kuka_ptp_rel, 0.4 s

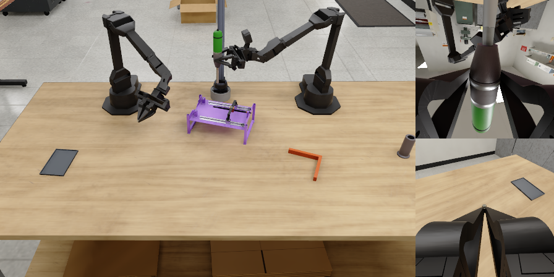R joints 50 2 121 -63 70 -70, 406 -322 152, 68 -49 -54, -52 -85 10, 2. L joints 76 -2 122 0 -35 0, 182 -26 303, 24 -97 10, 97 24 0, 36. Camera 1519 -42 956, -78 -1 -63, -1 100 -1

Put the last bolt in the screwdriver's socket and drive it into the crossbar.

R: PTP_REL {A1 16.71, A2 -3.05, A3 7.46, A4 -15.22, A5 -0.89, A6 9.93}
R: GRIP(0.0)
L: GRIP(26.0)
